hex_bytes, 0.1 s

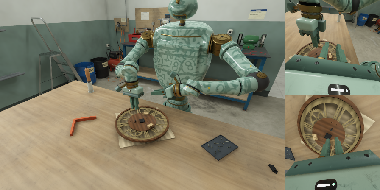R -48 458 690, 8 99 -11, -78 13 62, 15. L 62 385 719, -81 34 47, 54 16 82, 24. Base. Camera 578, -1 49 87, 100 1 0

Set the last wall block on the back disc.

8538078407BE7E2670FFF800800800800800800C73800800800
